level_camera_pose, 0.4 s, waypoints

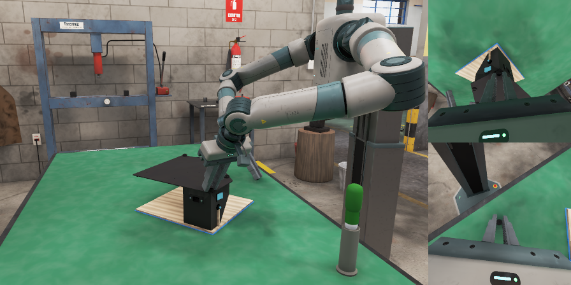R 181 468 1338, 48 84 -26, -49 0 -87, 17. L -11 344 901, -28 84 46, -86 0 -51, 17. Base. Camera 486, 0 24 97, 100 0 0
R545617585548584474451500413017 L497586475472584546414500449017 B500500500

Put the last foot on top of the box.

R545617585548584474451500413010 L497586476472584546414500449030
